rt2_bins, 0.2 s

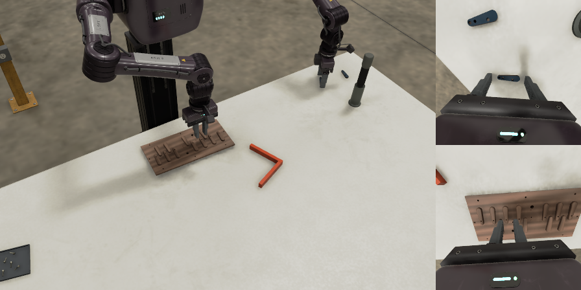R 411 -44 68, -2 0 -100, -3 -100 0, 21. L 347 558 18, 0 -1 -100, 84 -54 1, 72. Base. Camera 1348 -524 1148, -58 34 -74, 51 86 0

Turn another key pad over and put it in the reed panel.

0 128 128 128 128 128 128 206 128 128 125 128 128 128 88 128 128 128
